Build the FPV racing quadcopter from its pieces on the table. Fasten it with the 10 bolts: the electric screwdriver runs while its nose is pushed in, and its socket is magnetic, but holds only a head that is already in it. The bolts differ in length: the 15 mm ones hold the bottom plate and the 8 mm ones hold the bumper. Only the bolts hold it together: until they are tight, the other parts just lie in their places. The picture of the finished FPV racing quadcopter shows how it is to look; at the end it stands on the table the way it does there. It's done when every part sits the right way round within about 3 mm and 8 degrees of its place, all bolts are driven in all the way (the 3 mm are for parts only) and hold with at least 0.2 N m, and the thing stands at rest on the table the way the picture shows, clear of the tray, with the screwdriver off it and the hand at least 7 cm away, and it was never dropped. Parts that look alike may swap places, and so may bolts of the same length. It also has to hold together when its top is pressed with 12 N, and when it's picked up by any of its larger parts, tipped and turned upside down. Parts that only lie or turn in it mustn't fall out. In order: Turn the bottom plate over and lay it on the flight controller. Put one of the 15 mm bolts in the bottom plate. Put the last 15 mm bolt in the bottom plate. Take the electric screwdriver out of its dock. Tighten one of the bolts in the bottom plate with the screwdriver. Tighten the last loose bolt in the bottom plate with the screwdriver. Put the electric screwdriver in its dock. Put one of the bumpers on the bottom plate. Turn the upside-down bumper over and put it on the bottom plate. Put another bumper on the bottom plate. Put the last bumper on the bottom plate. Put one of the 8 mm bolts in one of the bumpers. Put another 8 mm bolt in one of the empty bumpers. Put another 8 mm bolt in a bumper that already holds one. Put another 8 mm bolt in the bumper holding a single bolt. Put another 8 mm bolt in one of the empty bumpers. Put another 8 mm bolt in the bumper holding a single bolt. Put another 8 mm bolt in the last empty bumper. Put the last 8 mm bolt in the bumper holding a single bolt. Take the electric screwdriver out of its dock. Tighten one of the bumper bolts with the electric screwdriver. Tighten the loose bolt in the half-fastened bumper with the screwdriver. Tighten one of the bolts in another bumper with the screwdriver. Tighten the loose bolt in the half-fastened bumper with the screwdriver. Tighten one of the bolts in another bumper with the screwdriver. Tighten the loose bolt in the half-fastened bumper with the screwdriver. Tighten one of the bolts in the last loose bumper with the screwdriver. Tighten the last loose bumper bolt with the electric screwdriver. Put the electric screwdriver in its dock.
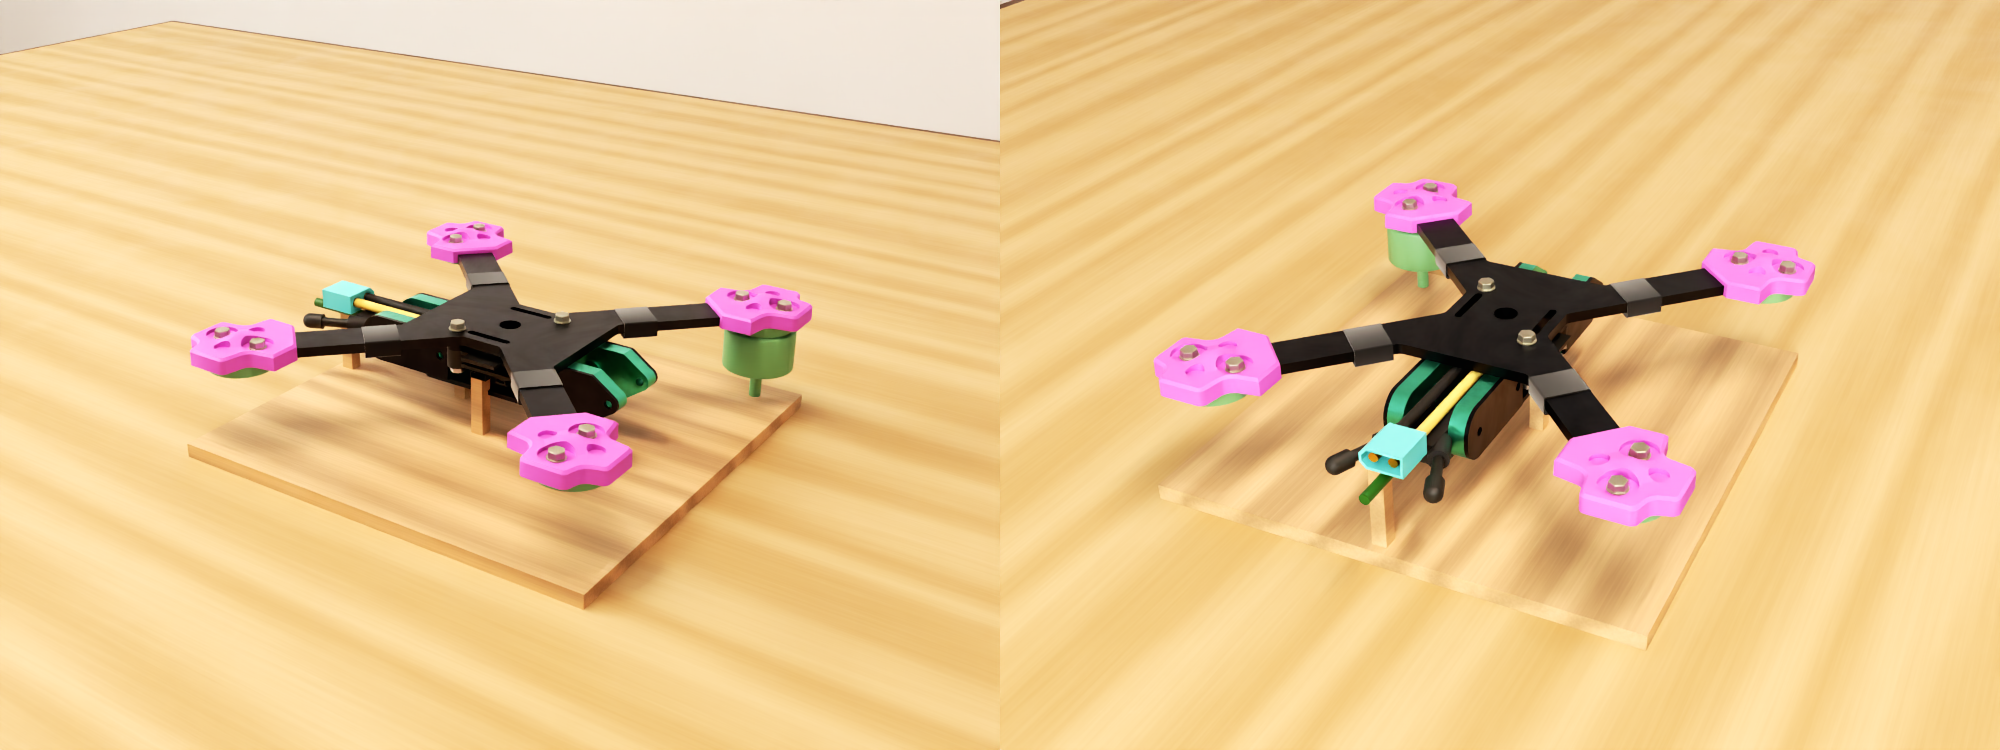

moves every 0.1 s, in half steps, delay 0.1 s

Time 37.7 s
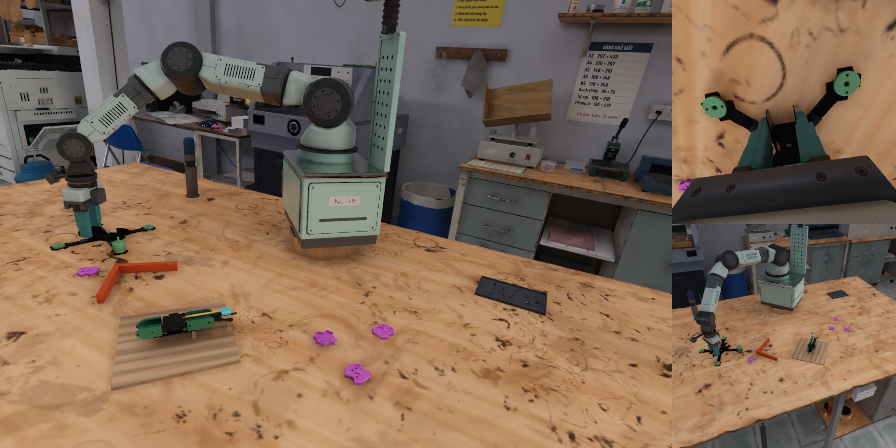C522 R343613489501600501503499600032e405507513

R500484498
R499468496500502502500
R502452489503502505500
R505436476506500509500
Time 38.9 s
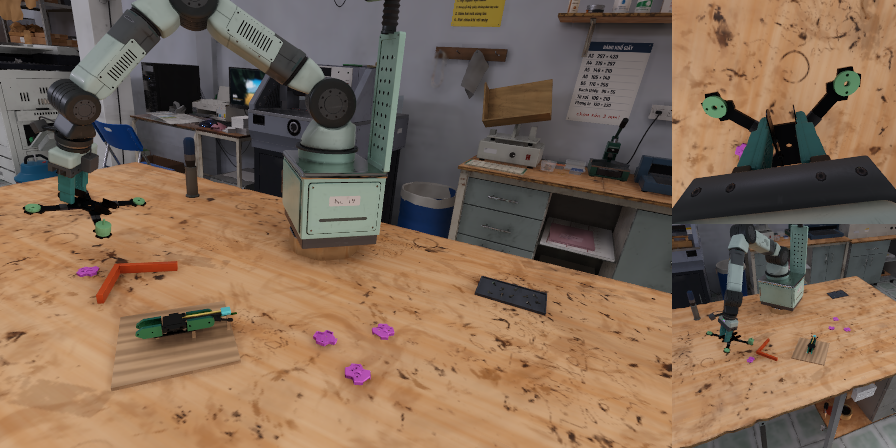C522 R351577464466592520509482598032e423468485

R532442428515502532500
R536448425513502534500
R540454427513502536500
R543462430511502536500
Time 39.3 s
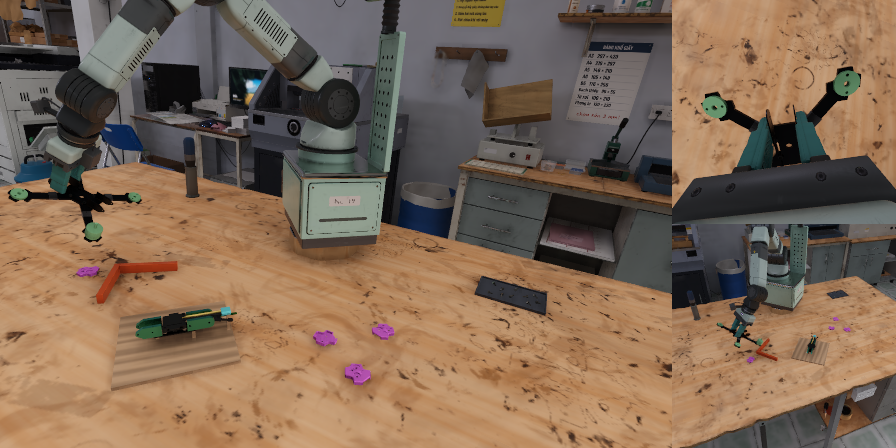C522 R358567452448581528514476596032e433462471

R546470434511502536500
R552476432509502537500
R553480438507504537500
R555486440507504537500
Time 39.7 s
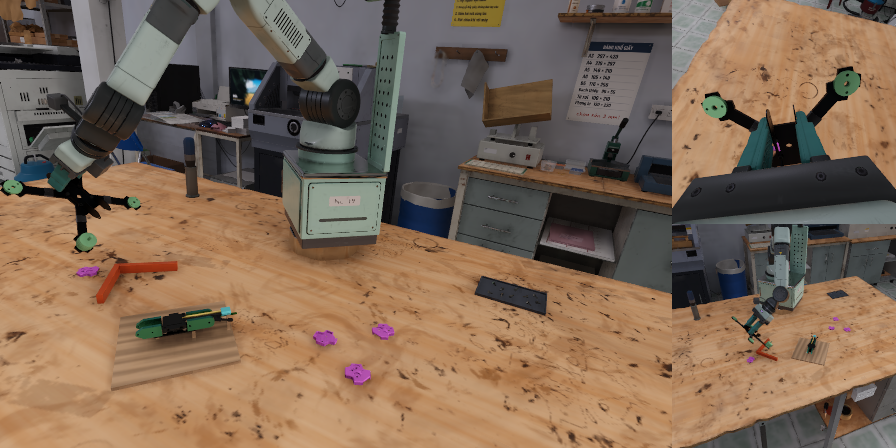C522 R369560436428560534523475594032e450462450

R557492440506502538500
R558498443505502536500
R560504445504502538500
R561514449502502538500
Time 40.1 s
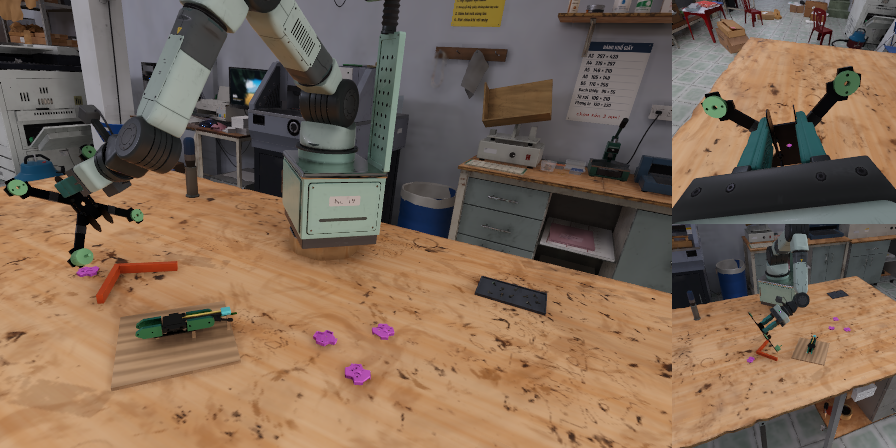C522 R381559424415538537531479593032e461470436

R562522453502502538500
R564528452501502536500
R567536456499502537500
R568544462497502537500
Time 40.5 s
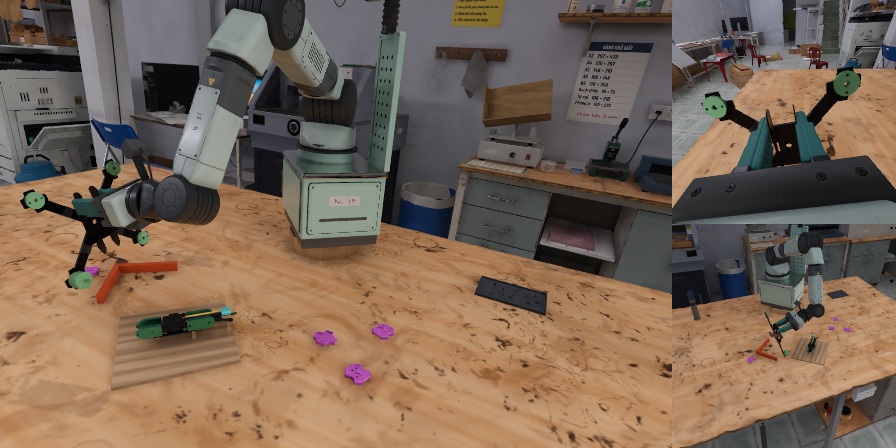C522 R394564415409514538537488592032e472485424

R565552467497502535500
R556554472498502529500
R542548477498502521500
R527536484499500515500
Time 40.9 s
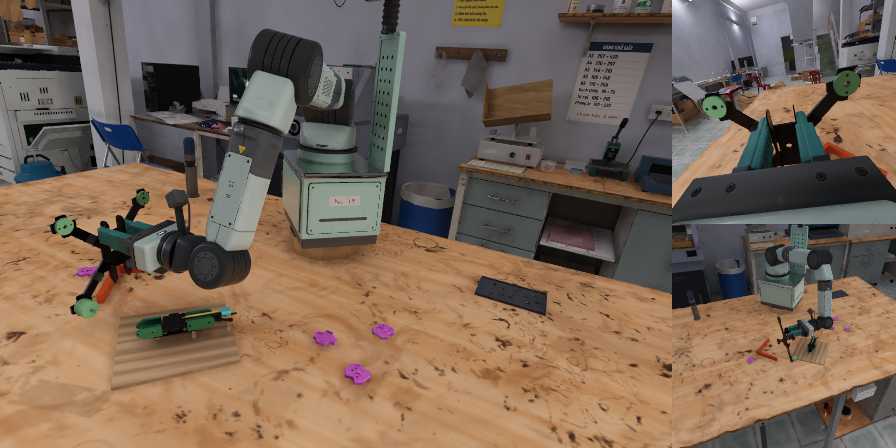C522 R406575409408495540540498592032e480505416

R515522491498500509500
hold
R502502498500500500500
hold
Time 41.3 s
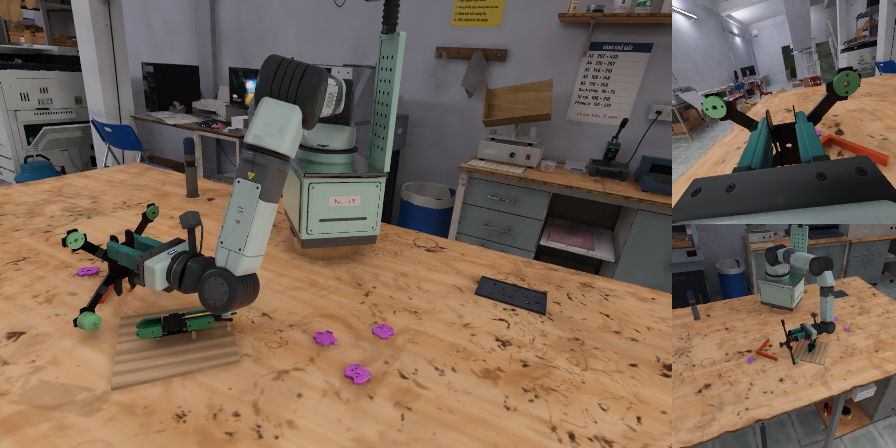C522 R408578407408492540540500592032e481510415

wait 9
R498500500
R498502498
R498506498
R500510500
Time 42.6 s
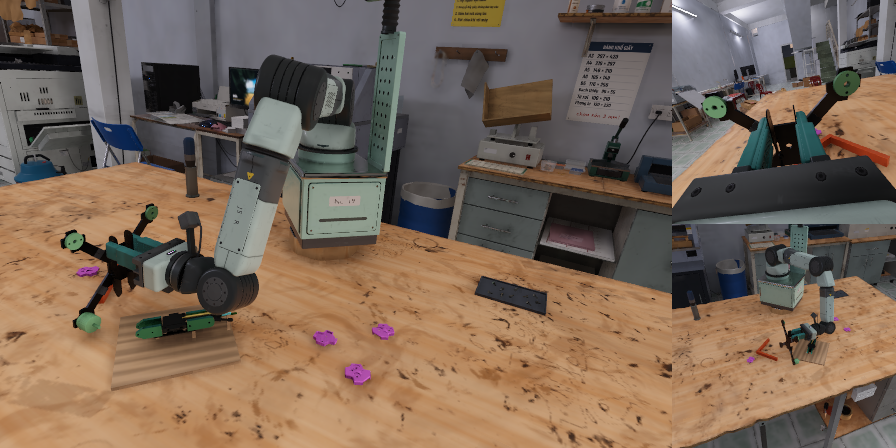C522 R408578407408492540540500592032e481510415

R500512500
R500510500
R500508498
R500506498
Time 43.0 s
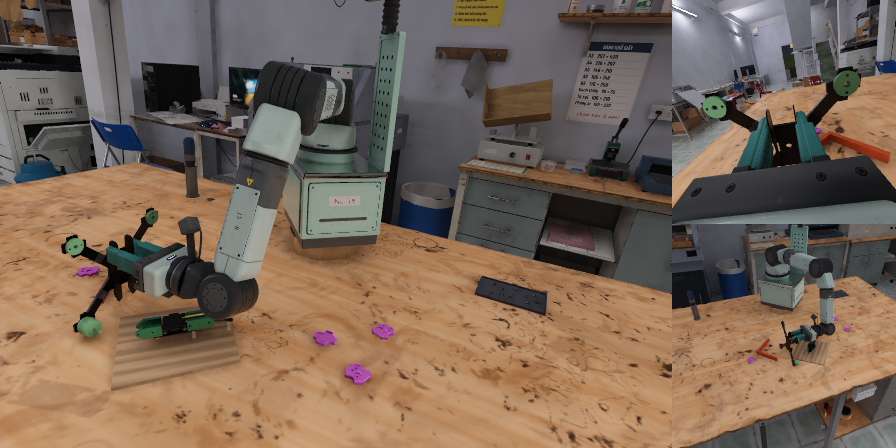C522 R407581407408492540540500592032e481513415

R500504500
R500504500
R500504500
R500506500
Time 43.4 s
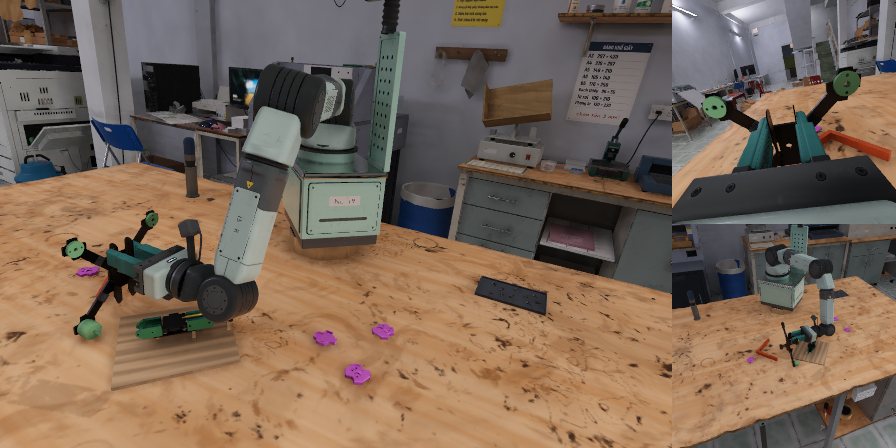C522 R408581407408492540540500592032e481514415

R500500500
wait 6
R500500500500500500514
R500500500500500500512
hold
hold
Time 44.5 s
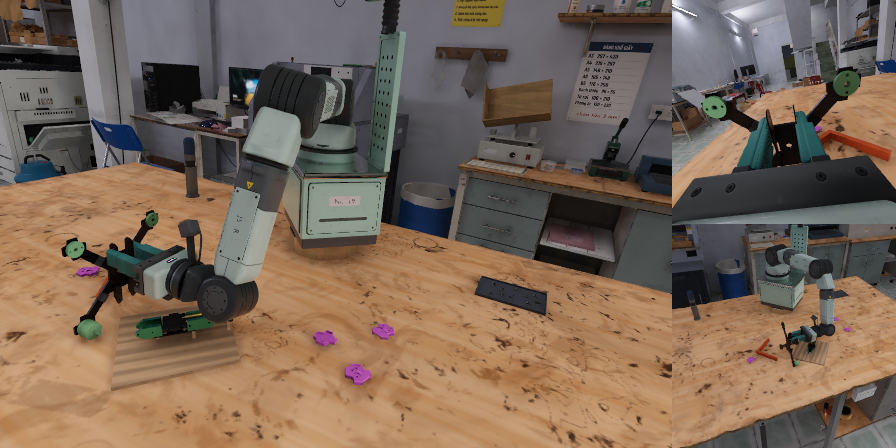C522 R408581407408492540540500592043e481514415

hold
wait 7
R505500497
R513500493
R522500489500500498500
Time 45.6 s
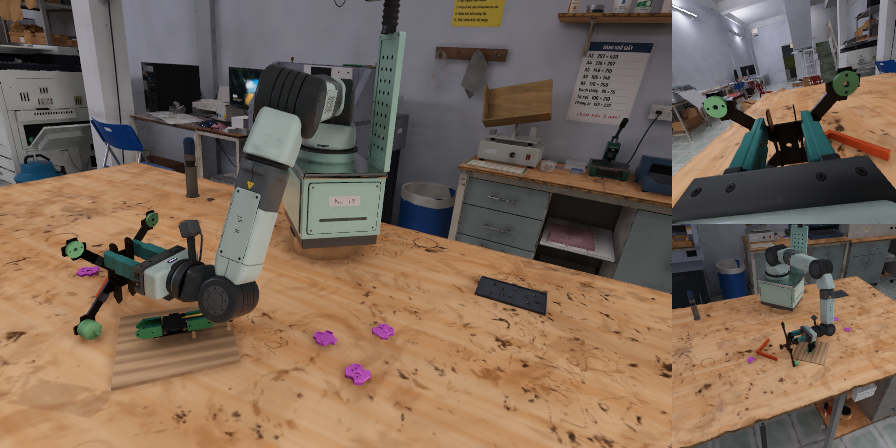C522 R408581406408492540540500592044e481514415

R526498487497500495508
R526492487493500487500
R520488490492502479500
R511482496488502472500
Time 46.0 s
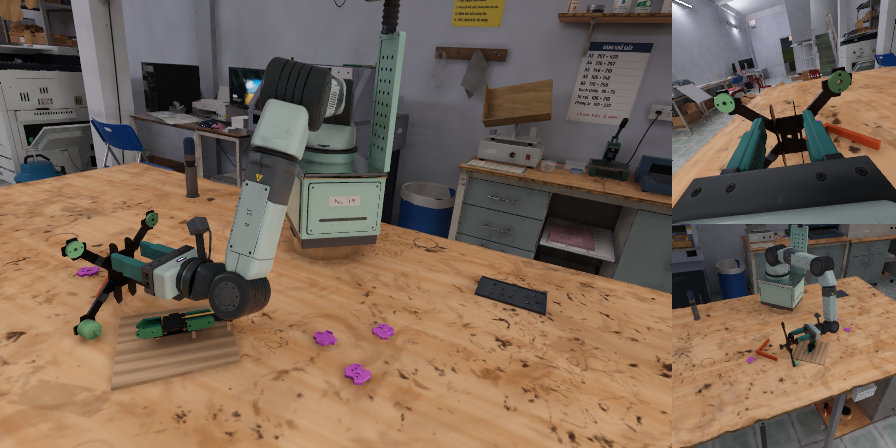C522 R414580404408502540540500592052e483507415

R504480499485500466500
R500478500485500464500
R500478500485500464500
R498478500485500464500
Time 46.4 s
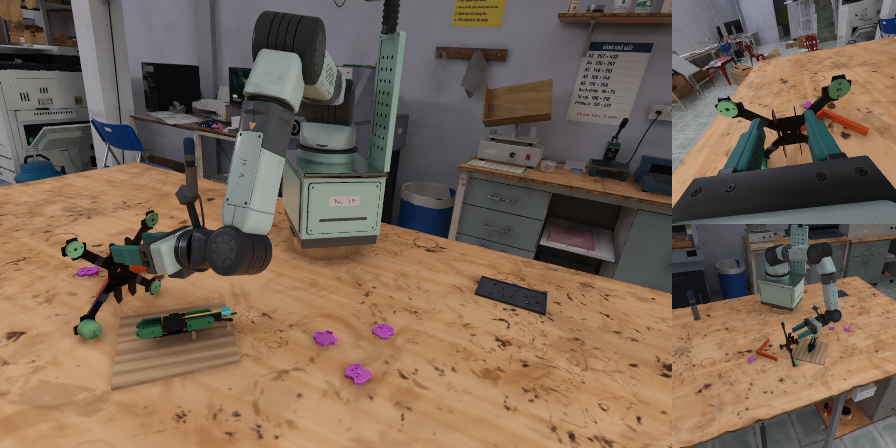C522 R414576404412528538540500592052e478489420

R498480500485500464514
R496482501484502462500
R494488501484502462500
R493490504485500464500
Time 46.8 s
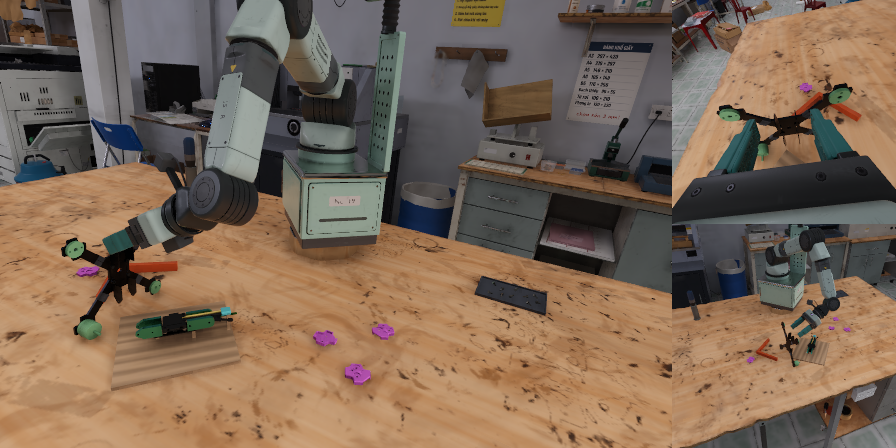C522 R414573404421551535540500591066e473478427

R493492505483500465500
R491494506483500465500
R489496504485500464500
R487494505484500462500
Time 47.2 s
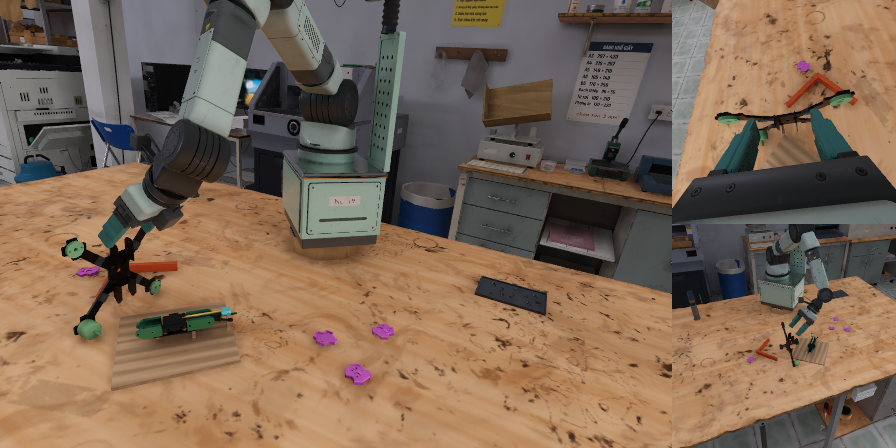C522 R412572405437572528540500592066e464467437

R485494505484500462500
R487494507484500462500
R487494507484500462500
R487494507482500463500
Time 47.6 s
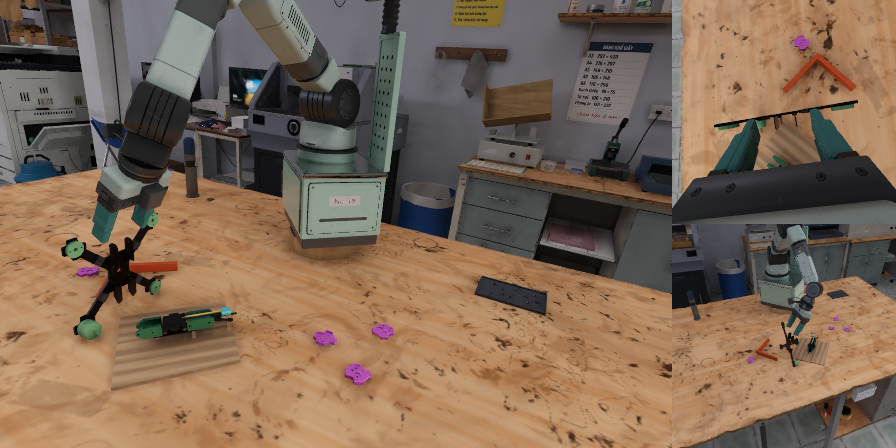C522 R409570406461590518540499592066e451460451

R487496505482500463500
R487498505485500464500
R487502505485500464500
R487506507484500462500
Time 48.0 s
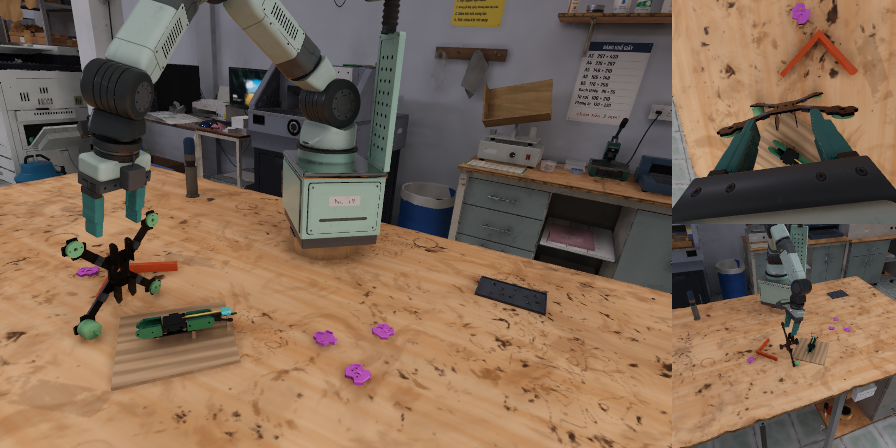C522 R406570407486599507540499592066e439461462

R487508507484500462500
R487510507484502462500
R489510504485500464500
R487510505485500464500
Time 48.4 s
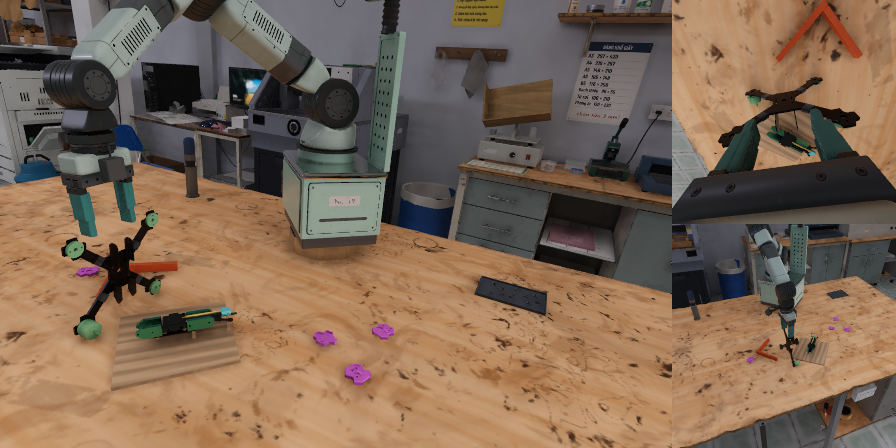C522 R404572408512599496540499592066e426469473

R487510507485500464500
R487512507482500463500
R487512507482500463500
R487512507485502464500
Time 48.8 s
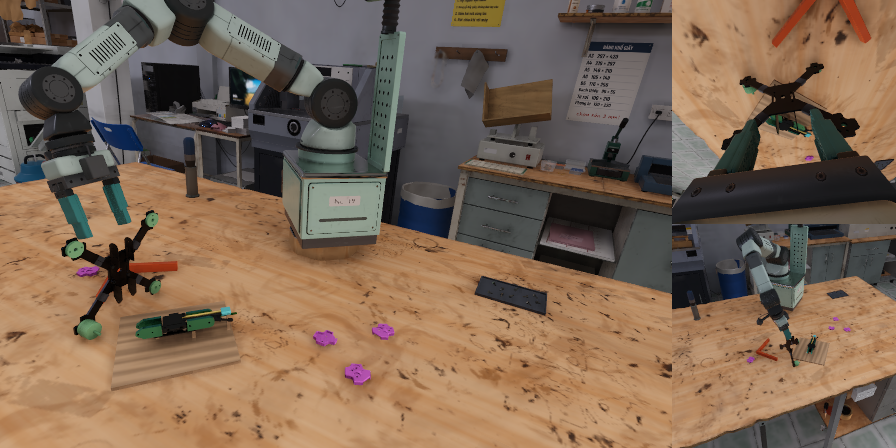C522 R402574409534593486539499592066e418478479

R489514504485500464500
R491520504485500464500
R495526503484500462500
R500530500485500464500
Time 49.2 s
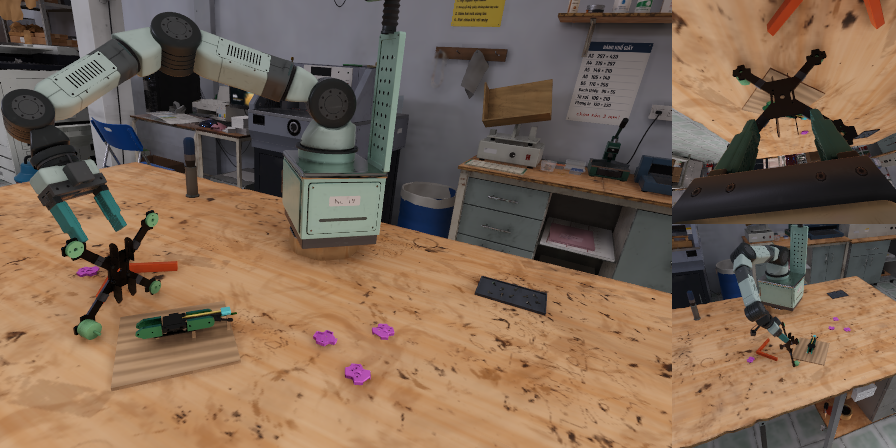C522 R400577410559577476539499592066e409498485

R502536500484500462500
R504536499485500464500
R504538499485500464500
R504534497485500468500
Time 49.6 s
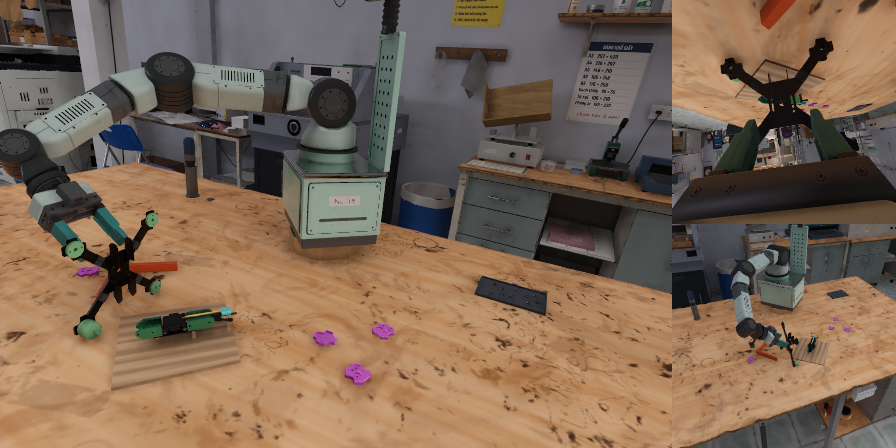C522 R400584410575559469539499592066e407514484

R504530497489500474500
R502520500492500481500
R500512502496500489500
R500506500497502495500
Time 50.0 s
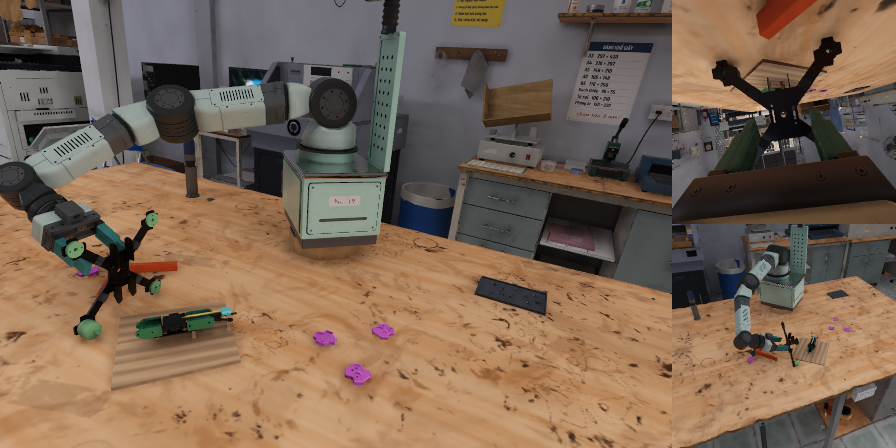C522 R400589410584542465539499592066e409532479

hold
R500500500500500500500
hold
hold
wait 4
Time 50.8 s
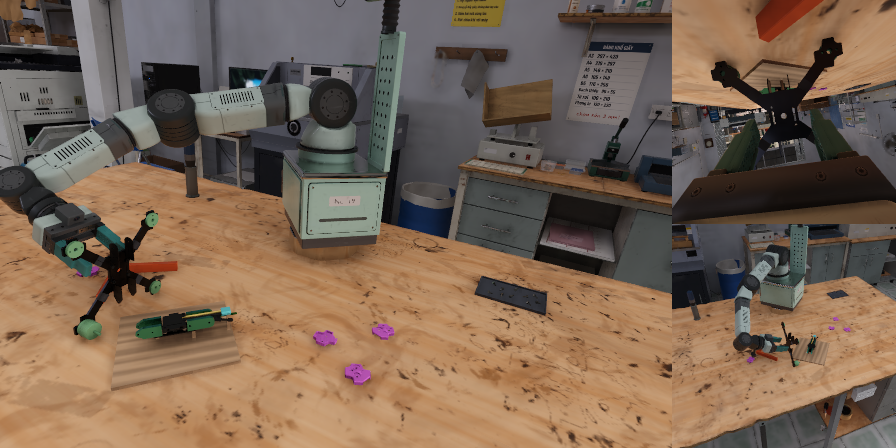C522 R401589410584541465539499592066e409533479

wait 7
R502500498500500500495
R507502496
R515506493
R522510489500500500506
R526512487
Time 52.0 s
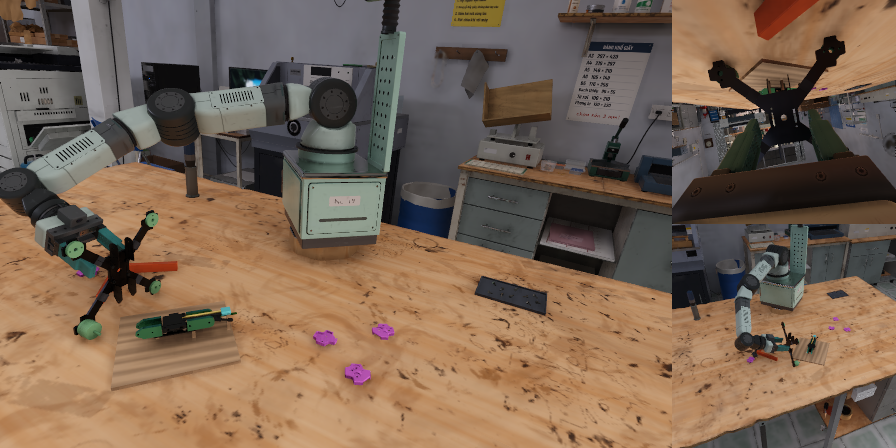C522 R403591408584541464539499592061e408532480

R525512491
R519510494
R511506494
R505502495
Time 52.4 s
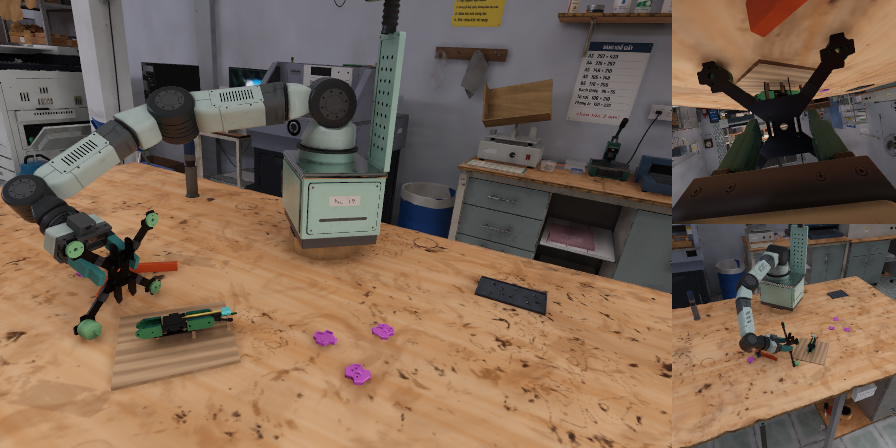C522 R407593407584541465539499592061e408531481

hold
hold
R500500500498500500460
R500500500498498500460
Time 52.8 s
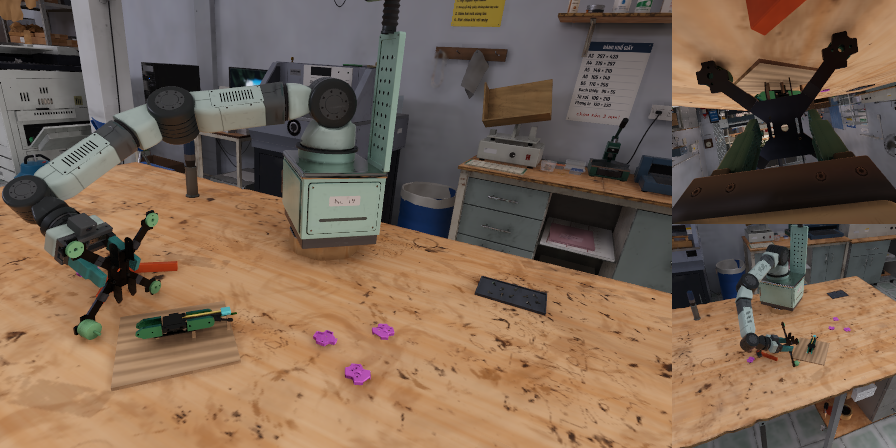C522 R408593407584541464539500592060e408531481

R500500500500498500460
R498502500500500502490
R498502500498500502490
R498502500498500502490
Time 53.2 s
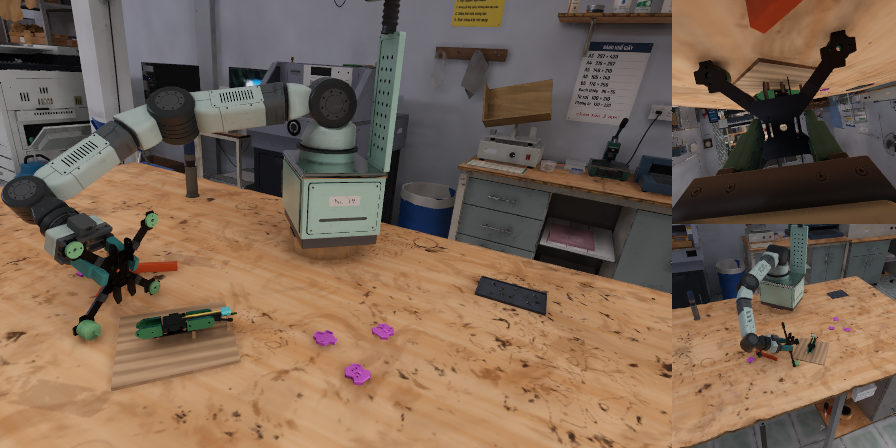C522 R408593407584541465539499592053e408531480

R500502500
hold
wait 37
R498496500
R498490500
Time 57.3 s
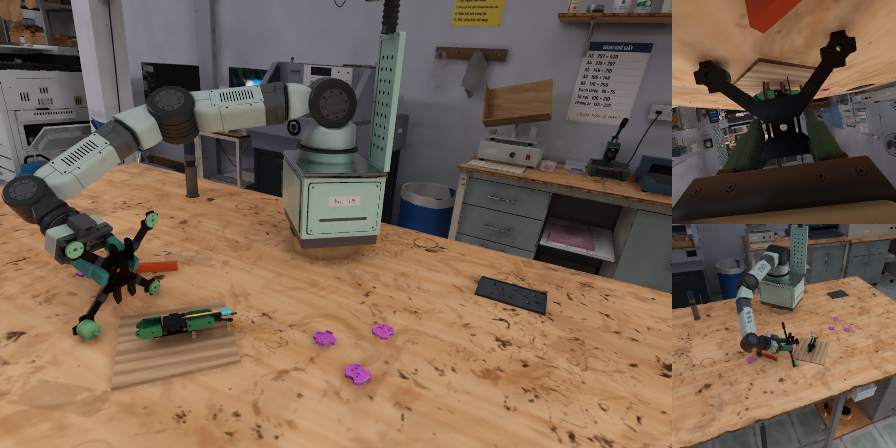C522 R408593407584541465539499592053e408531480

R500476500
R502460500500498502500
R508442498503496505500
R516430497504492511500
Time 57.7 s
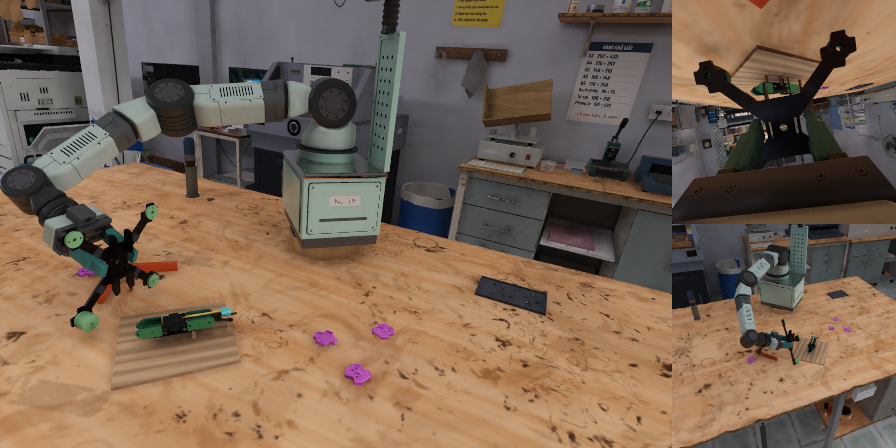C522 R408587406584543465538500592053e407527482

R527428493508488519500
R535428489511484524500
R536436489510482529500
R536442489510480531500
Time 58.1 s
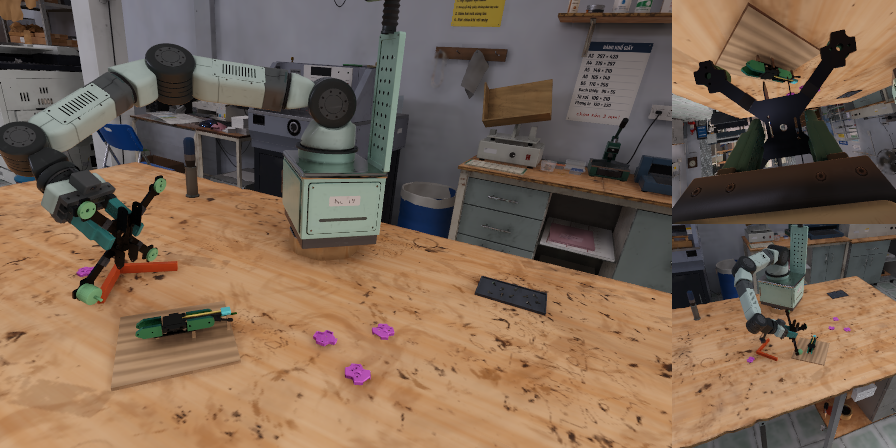C522 R415571405578559478528499596053e408504482

R538452488510480531500
R540460486508480531500
R536470489506482531500
R539472490507480533500
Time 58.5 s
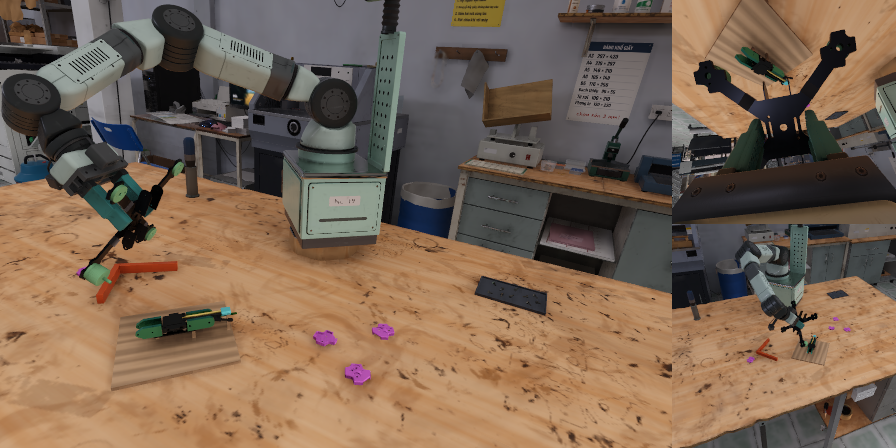C522 R422563402564576492515498599053e415487477

R538480494507480533500
R538486494505482534500e539442480
R537494493503482534500
R537500491503480534500
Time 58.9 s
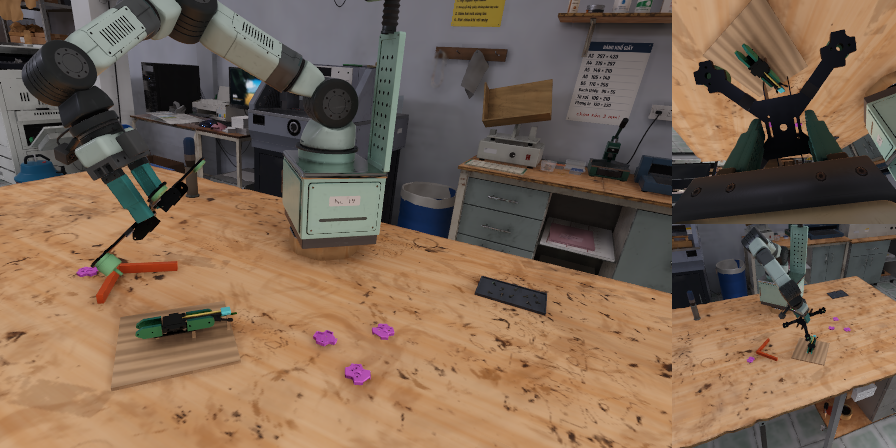C522 R429560401547588501504497600053e421477473

R535508491500480533500
R535514491498480533500
R536522495498480533500
R536528497498482533500
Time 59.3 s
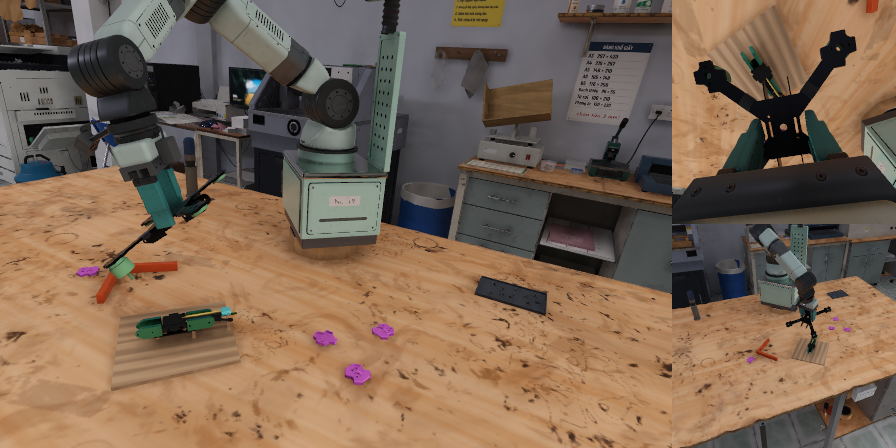C522 R437563399521597507489495599053e432466466

R536536497497482535500
R534540495495480534500
R534544495494480532500
R536550495494480532500
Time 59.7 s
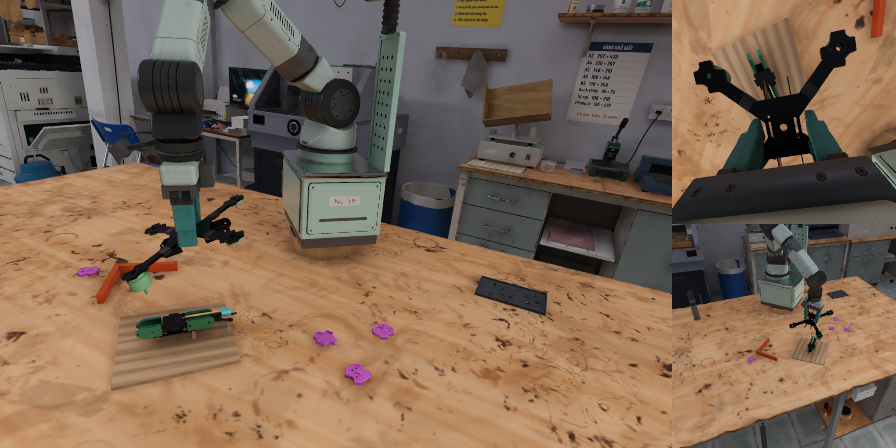C522 R443570399500600505478495597053e440461461

R536562495493482534500
R530570498492482532500
R528574498491484528500
R524572499492486522500
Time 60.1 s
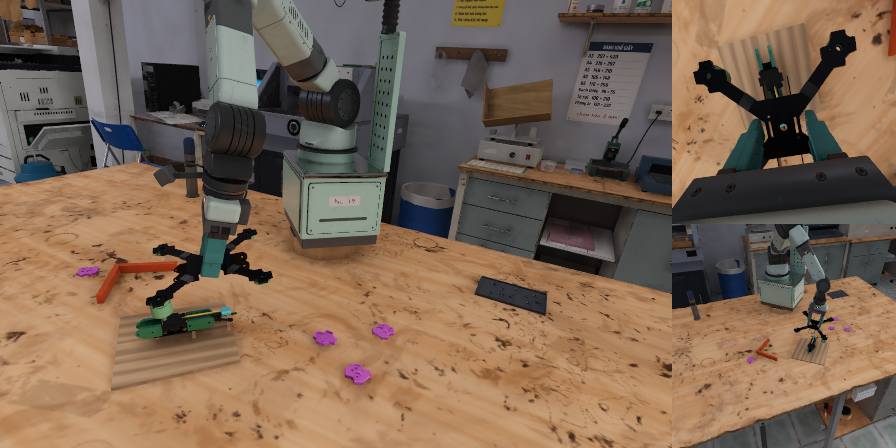C522 R450585398474597498466493594053e457462446

R520558498495490517500
R512536498496494511500
R506518499
R502506500
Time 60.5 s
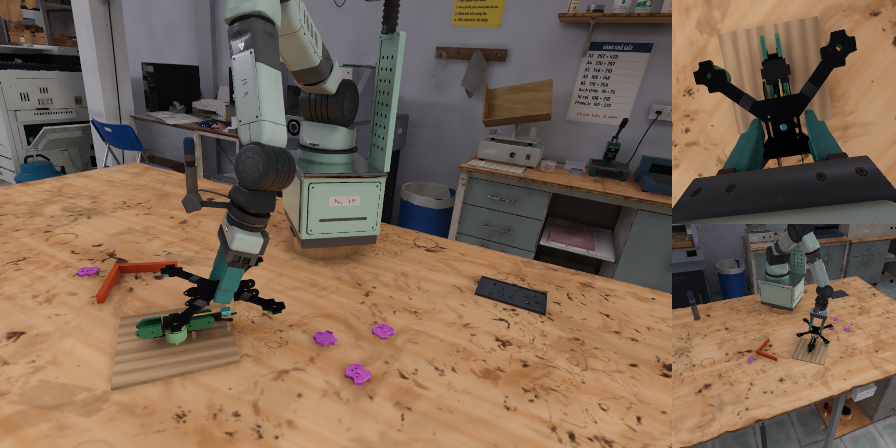C522 R453594397466594493461493592053e464466438

hold
hold
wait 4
R500498500500500502500
hold
